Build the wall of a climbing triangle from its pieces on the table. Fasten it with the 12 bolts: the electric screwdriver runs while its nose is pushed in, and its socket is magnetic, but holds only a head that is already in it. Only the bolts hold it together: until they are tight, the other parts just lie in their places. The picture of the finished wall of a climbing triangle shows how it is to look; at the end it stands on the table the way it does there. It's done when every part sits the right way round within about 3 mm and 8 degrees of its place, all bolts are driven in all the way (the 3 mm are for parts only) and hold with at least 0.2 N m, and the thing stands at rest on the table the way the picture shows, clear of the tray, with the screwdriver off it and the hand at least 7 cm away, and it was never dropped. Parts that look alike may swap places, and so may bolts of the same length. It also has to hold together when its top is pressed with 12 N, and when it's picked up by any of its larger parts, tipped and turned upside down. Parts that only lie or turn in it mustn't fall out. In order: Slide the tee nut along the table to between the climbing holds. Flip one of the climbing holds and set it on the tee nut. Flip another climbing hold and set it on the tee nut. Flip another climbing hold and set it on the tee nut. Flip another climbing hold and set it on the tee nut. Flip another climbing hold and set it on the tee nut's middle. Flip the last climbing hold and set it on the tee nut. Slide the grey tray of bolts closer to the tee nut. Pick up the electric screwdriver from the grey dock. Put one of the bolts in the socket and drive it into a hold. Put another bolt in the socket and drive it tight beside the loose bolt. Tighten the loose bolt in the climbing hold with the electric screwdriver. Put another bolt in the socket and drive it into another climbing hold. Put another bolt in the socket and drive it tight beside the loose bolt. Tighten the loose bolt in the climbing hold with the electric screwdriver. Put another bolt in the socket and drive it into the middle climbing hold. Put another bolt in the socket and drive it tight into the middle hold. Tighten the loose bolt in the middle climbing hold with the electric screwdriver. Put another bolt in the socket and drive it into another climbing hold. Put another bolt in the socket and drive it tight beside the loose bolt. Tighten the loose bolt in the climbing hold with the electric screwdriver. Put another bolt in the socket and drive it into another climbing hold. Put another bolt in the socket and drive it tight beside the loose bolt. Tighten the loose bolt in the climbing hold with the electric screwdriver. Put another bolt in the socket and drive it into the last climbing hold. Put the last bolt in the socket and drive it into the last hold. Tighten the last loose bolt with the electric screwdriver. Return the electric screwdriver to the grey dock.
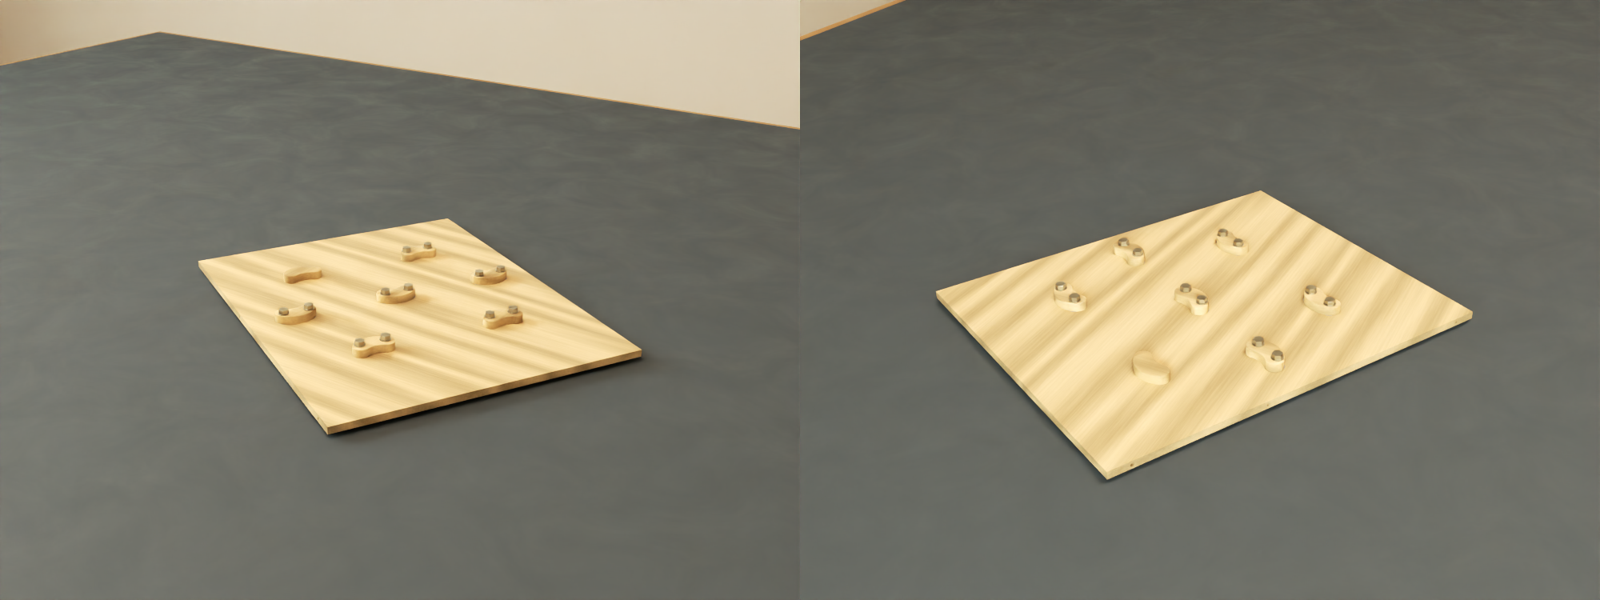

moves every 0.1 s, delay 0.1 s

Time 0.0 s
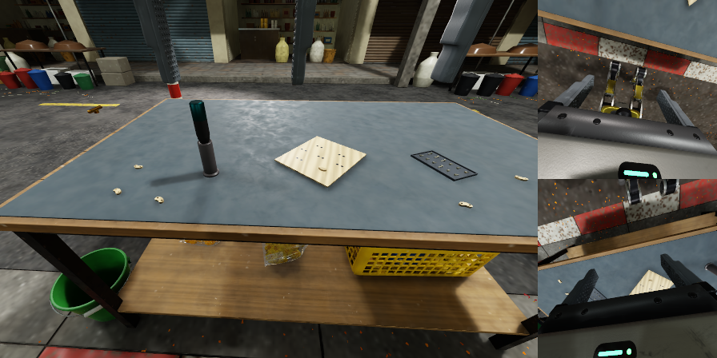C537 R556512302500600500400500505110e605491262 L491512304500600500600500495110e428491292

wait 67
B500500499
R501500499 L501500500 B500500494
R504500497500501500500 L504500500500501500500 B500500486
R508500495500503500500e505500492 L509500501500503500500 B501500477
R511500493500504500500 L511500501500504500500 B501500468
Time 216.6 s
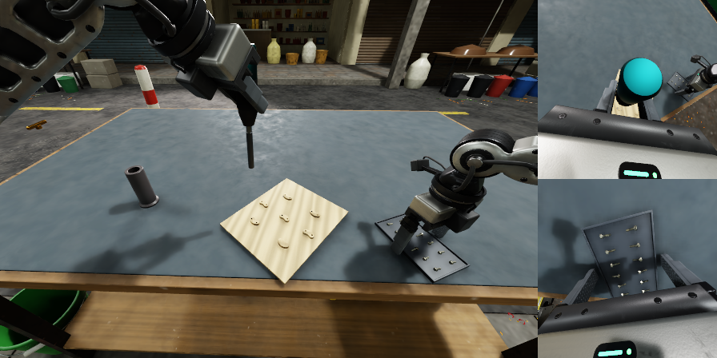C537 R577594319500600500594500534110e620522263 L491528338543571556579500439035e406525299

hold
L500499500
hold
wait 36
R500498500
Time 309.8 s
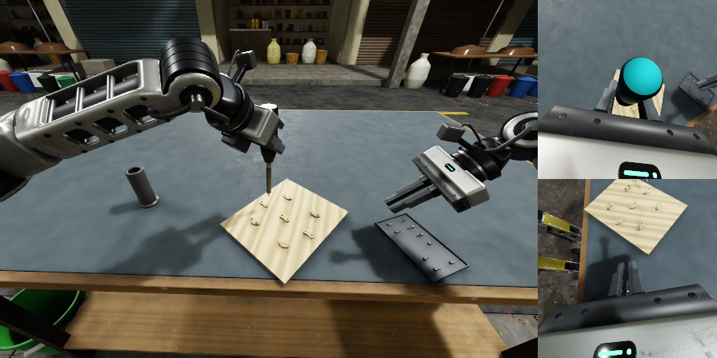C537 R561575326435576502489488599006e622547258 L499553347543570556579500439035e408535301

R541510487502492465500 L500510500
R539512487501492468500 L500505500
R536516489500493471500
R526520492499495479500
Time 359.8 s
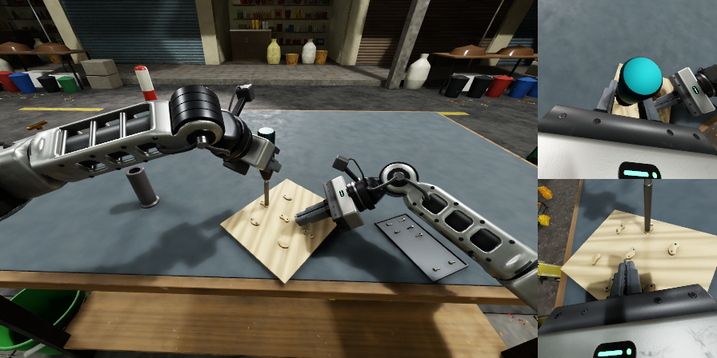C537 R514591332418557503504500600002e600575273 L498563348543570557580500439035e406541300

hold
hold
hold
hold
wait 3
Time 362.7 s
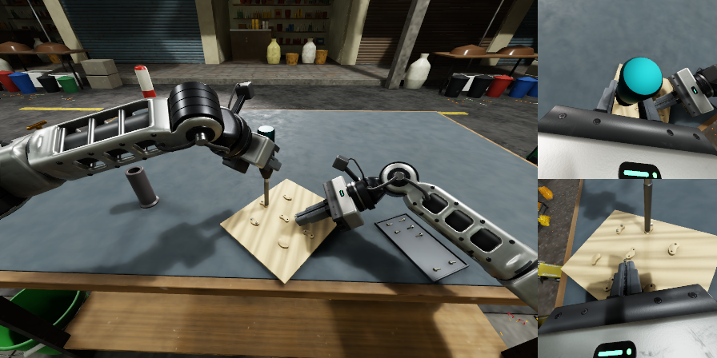C537 R514591331417556503503500600002e600575272 L498562348543570557580500440035e407540300

R502493501500500501500 L511470497
R505484500500500506500 L519466494
R511476501501500514500 L524462491
R515472503501500520500 L526462490
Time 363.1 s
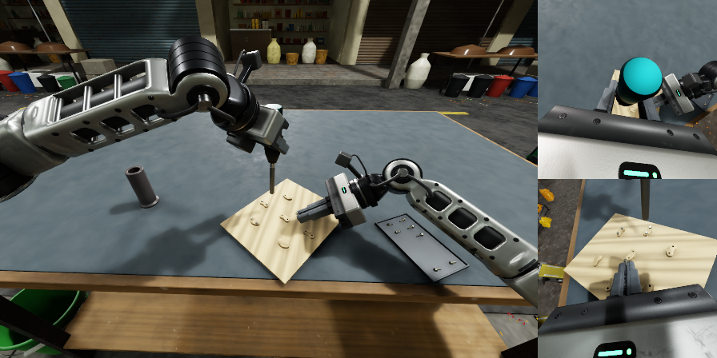C537 R515588332416554503504500600002e601574272 L503550346543571556579500439035e412533302

R517471504501500522500 L528463490
R517471503501500522500 L530465490
R515473503501500521500 L533470488
R513477503501500518500 L535479487
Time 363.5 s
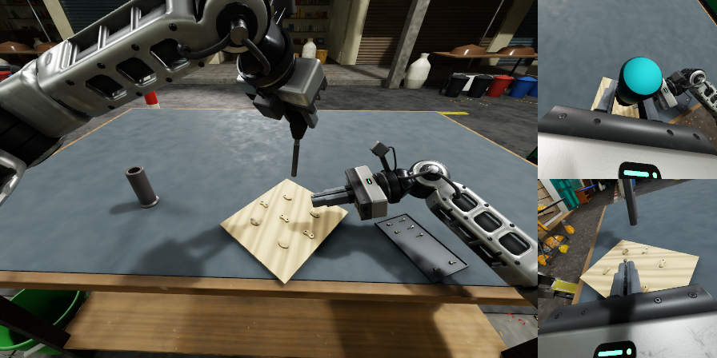C537 R522576333404526504504500600002e603578266 L515534342543571556580500439035e425522306

R509484503501500512500 L532491489
R505491502500500507500 L524501492
R501496501 L512505496
R500499500 L504504498
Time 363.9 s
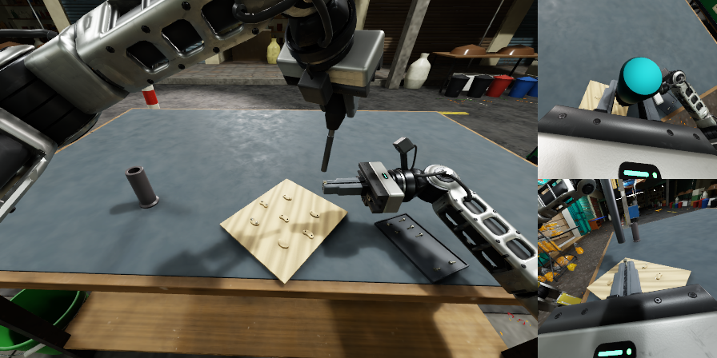C537 R526568334400507504504500600002e601581265 L528529338543571556580500440035e437517307

hold
hold
hold
R500500500
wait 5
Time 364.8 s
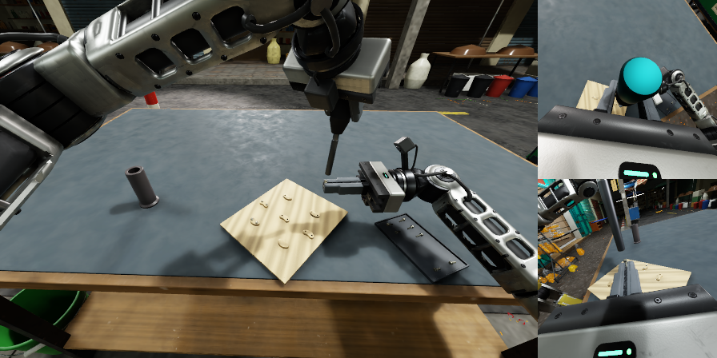C537 R526568334400507504504500600002e601581265 L529531337543571556580500439035e438517307

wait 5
L500500500
L500502500
L500504500
L499506500
L499507500
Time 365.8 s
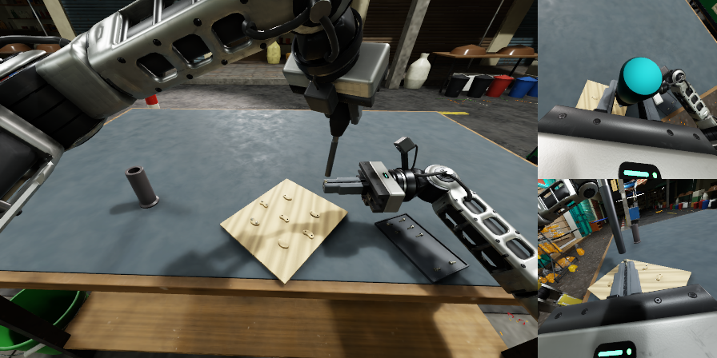C537 R526568334400507504504500600002e601581265 L529532337543571556579500439035e438518307

L500507500
L500506500
L500505500
L500505500
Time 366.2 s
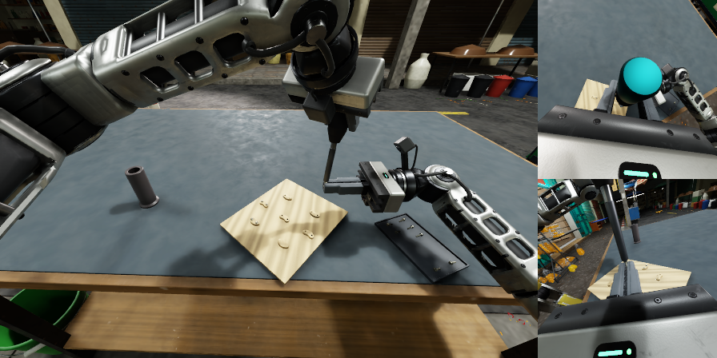C537 R526568334400507504504500600002e601581265 L529535337543571556580500439035e437520308

L500506499
L500507499
R500497500501500501508 L500506500
L500505500
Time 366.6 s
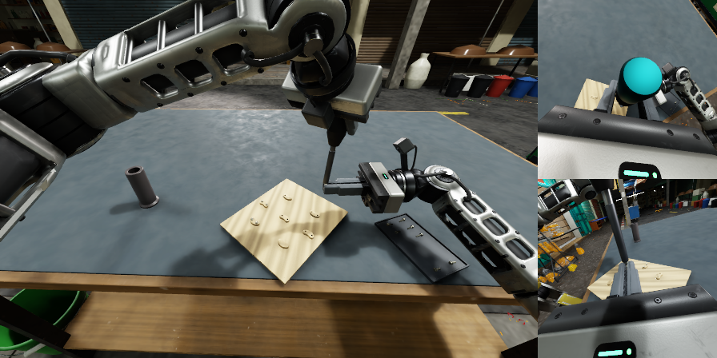C537 R526569334400507504504500600002e601581265 L529537337543570557579500439035e437520308

hold
hold
hold
hold
hold
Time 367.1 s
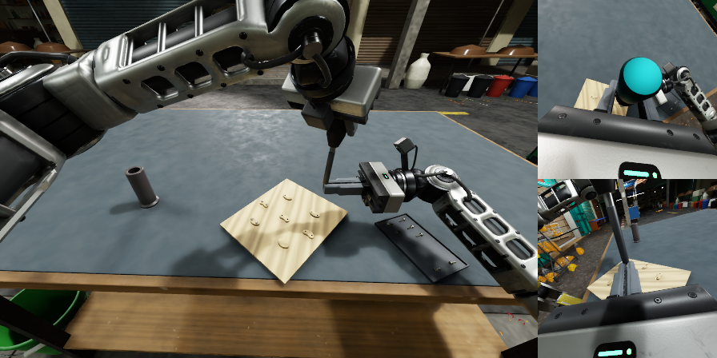C537 R526569334400507504504500600002e601581265 L529537337543570557579500439035e436521308

L500502501
L500499500
L500497499
L501498499
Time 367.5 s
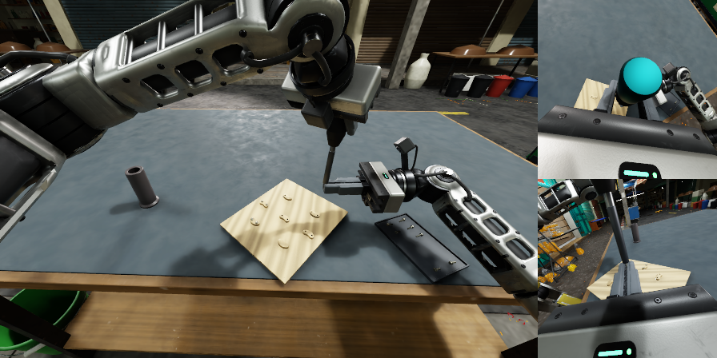C537 R526568334400507504504500600002e601581265 L529536337543570556580499439035e436520308

hold
hold
L500500500
hold
hold
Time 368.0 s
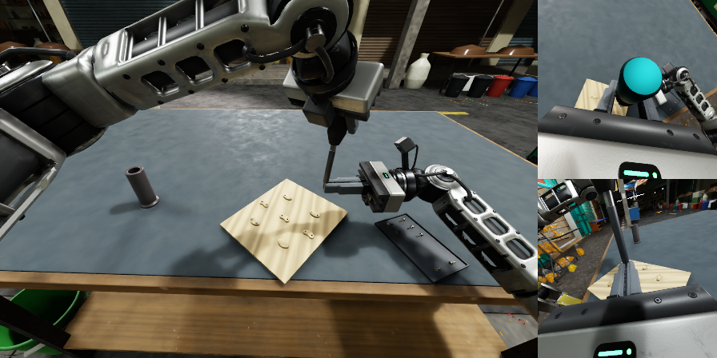C537 R526568334400506504504500600002e601581265 L529536337543571556580500439035e437520308

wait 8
R500500500500500500514
R500500500500500500510
hold
hold
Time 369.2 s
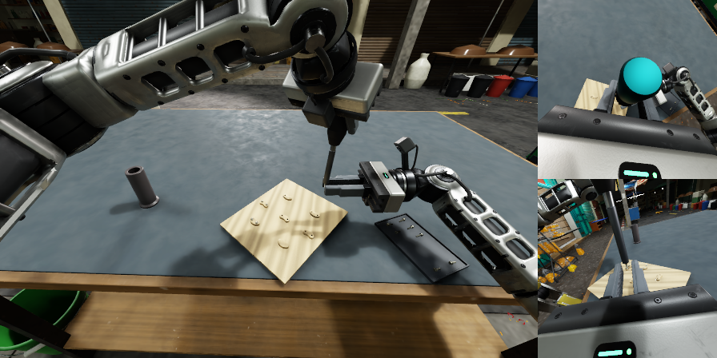C537 R526568334400506504504500600014e601581265 L529536337543571556580500439035e437520308

hold
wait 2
L500496500
L500492500
L500487499
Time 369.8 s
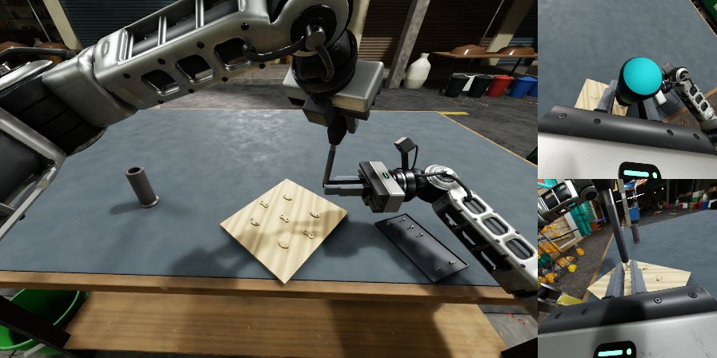C537 R526568334400506504504500600012e601581265 L529535337543571556580500439035e437520308

L500486499
R503499499 L497492500
R508498499 L492504500
R516497499500500498500 L484516499
